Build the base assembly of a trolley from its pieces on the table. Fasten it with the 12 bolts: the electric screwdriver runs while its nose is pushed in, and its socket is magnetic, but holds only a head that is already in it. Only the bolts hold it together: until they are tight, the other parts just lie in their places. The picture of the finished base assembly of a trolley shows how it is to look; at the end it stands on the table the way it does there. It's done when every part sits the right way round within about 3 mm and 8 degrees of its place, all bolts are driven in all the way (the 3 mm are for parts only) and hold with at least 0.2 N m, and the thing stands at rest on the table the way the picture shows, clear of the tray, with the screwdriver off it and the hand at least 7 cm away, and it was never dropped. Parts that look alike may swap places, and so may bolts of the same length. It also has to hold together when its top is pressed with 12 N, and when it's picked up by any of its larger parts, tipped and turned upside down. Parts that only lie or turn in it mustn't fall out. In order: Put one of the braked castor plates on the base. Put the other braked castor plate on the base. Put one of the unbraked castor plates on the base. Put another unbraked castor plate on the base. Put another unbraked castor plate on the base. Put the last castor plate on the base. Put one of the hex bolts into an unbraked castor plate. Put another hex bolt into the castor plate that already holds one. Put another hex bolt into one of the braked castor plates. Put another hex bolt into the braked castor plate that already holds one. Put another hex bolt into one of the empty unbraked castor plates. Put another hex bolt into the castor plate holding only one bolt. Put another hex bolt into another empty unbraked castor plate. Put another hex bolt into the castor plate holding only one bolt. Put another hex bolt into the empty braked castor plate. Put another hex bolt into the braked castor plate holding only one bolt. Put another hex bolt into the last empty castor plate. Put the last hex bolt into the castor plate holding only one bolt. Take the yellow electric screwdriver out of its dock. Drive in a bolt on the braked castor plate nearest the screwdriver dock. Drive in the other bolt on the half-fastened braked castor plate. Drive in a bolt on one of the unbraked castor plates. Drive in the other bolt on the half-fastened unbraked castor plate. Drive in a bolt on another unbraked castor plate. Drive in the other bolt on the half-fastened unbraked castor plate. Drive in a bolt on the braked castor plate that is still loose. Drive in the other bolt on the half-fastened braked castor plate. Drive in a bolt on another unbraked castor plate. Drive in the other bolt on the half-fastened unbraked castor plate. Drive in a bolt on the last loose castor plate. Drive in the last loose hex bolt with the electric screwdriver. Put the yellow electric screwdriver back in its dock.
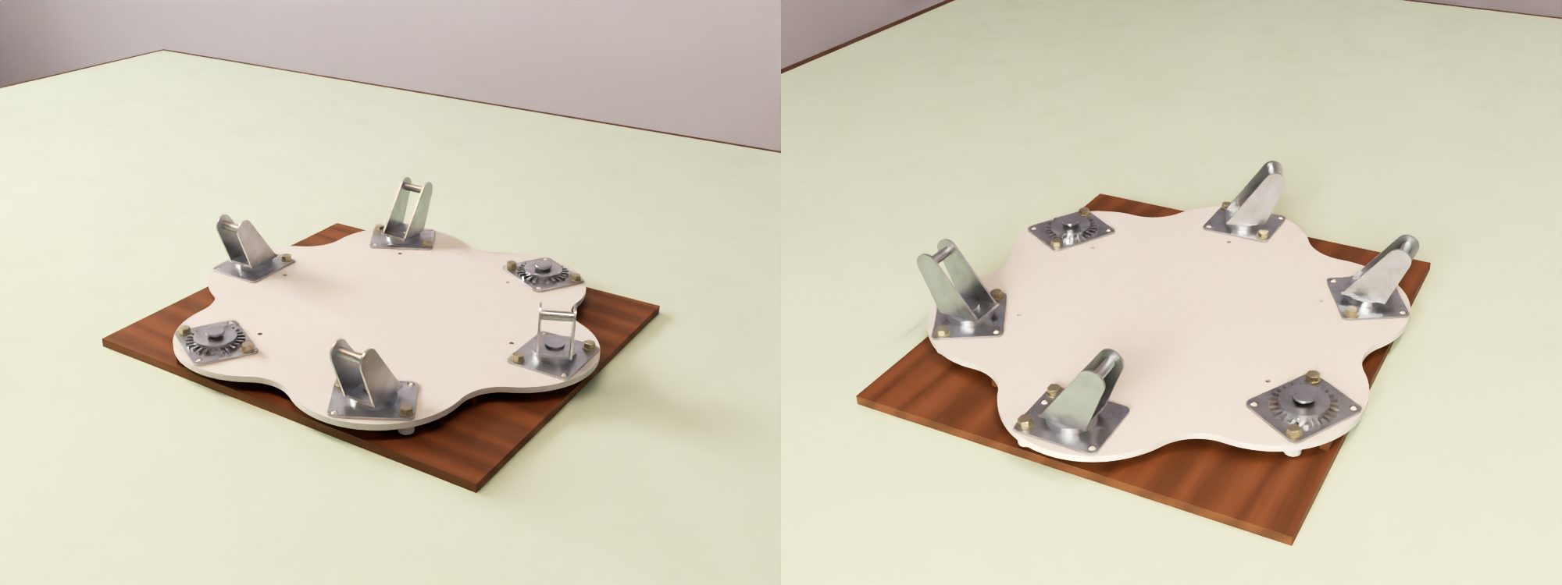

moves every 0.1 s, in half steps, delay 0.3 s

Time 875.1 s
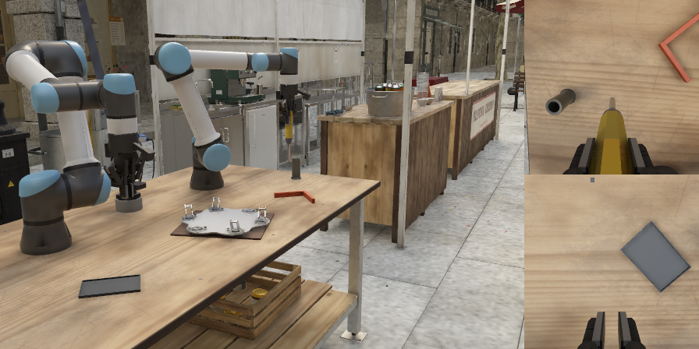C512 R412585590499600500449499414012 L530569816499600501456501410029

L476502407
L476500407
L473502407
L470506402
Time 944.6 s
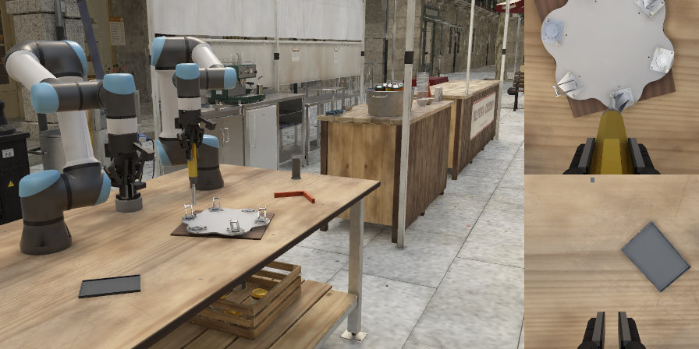C512 R412585590499600500449499414012 L442582695501600501456501410029

L500514500
L501510498
L501508498
L501508498
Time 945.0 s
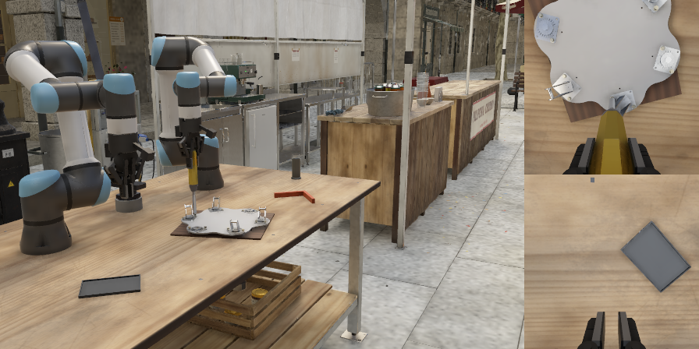C512 R412585590499600500449499414012 L442588695501600501456501410029

L500508500
L502510501
L502508501
L502508501
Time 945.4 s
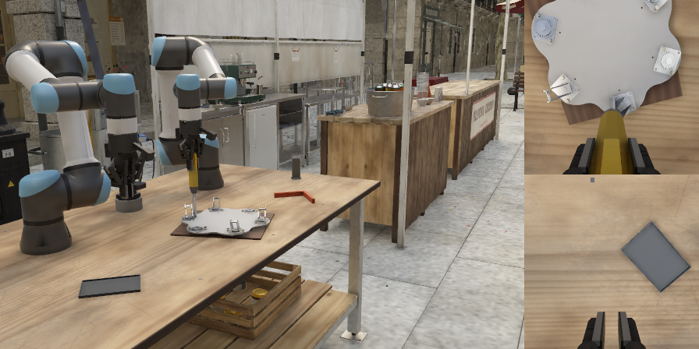C512 R412585590499600500449499414012 L442590695501600501456501410029

hold
L499508502
hold
hold
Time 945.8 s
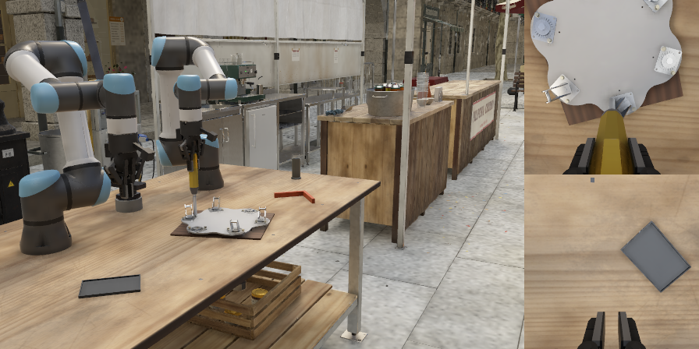C512 R412585590499600500449499414012 L442590695500600501456501410029

L502506501
L502508501
hold
L500508500
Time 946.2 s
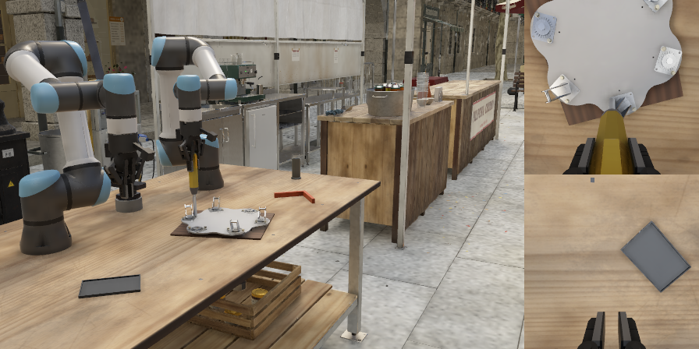C512 R412585590499600500449499414012 L442590695500600501456501410029

hold
L499508502
hold
hold
